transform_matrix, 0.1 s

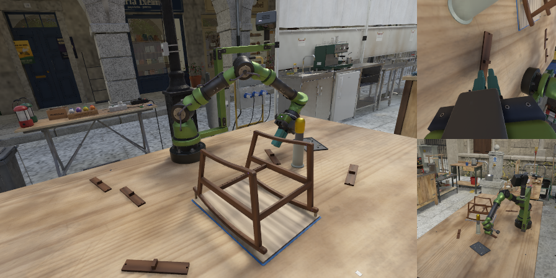R 233 324 49, 5 -66 -75, -4 -75 66, 10. Camera 871 -317 416, -84 41 -35, 47 88 -9
matrix: 0.998 -0.037 0.045 0.233 0.002 -0.752 -0.659 0.324 0.059 0.658 -0.751 0.049; gripper: 0.010

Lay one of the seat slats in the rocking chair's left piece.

matrix: 0.975 0.215 0.051 0.239 0.204 -0.787 -0.583 0.314 -0.085 0.579 -0.811 0.054; gripper: 0.022
